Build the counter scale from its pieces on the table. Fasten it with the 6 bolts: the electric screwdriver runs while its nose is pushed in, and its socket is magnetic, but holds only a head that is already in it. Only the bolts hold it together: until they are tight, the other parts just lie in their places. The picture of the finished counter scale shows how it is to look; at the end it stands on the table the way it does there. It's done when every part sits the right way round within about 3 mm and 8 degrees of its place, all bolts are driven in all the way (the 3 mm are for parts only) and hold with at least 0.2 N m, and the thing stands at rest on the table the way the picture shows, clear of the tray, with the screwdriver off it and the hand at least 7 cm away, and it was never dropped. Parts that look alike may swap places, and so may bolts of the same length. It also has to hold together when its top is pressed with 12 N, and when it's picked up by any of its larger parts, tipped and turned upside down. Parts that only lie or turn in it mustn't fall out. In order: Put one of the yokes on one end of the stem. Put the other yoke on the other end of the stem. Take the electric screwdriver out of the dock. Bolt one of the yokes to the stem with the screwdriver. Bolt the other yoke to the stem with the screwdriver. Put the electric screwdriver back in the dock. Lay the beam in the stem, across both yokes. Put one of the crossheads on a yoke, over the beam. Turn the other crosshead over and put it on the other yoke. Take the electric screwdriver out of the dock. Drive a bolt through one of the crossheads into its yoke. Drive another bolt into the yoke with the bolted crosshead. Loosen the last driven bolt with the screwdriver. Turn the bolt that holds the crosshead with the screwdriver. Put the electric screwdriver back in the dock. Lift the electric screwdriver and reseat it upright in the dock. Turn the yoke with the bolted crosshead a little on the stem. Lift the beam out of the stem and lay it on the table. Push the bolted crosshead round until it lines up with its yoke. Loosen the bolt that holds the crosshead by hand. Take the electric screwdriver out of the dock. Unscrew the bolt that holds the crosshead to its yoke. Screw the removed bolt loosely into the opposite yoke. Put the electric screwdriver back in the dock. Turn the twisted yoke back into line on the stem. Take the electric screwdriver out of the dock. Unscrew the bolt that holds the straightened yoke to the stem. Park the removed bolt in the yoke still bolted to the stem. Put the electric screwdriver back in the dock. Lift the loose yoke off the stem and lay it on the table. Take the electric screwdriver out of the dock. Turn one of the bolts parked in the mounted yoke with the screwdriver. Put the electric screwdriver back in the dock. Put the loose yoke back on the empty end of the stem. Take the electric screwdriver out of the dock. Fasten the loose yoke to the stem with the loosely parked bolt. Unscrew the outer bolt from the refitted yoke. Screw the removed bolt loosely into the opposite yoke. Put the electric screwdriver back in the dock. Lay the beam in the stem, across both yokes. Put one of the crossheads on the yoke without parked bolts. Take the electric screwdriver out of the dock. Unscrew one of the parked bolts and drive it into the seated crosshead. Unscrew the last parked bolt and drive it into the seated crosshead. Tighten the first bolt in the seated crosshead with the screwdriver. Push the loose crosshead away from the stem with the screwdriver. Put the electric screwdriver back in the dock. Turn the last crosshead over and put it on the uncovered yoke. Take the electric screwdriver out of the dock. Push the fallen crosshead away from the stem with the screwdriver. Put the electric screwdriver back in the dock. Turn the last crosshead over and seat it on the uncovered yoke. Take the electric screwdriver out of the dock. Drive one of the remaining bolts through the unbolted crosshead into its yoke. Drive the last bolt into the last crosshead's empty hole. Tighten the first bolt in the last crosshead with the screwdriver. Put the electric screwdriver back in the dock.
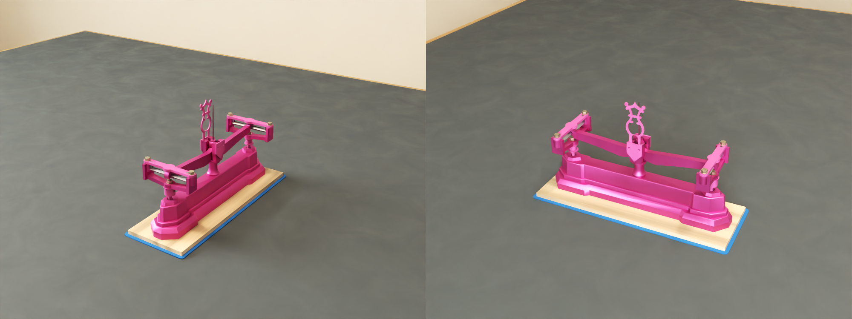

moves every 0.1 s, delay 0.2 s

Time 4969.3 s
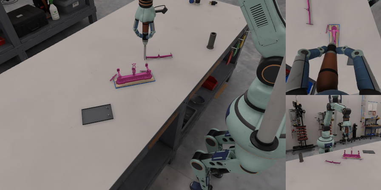C546 R501644481498600504475504403022t500475645i514507644m486506644e573554436

hold
hold
hold
hold
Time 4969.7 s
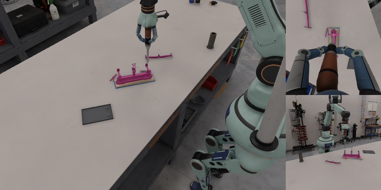C546 R503650482500600503475503403022t500475645i514507644m486506644e572555438

hold
hold
hold
hold
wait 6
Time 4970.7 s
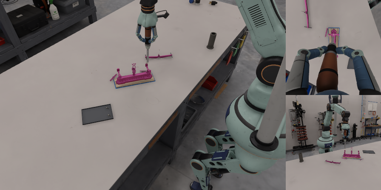C546 R503650482500600503475503403022t500475645i514507644m486506644e572555438

hold
hold
hold
hold
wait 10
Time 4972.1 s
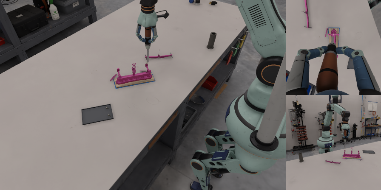C546 R503650482500600503475503403022t500475645i514507644m486506644e572555438

hold
hold
hold
hold
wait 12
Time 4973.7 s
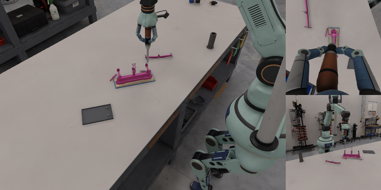C546 R503650482500600503475503403022t500475645i514507644m486506644e572555438

hold
hold
hold
hold
hold
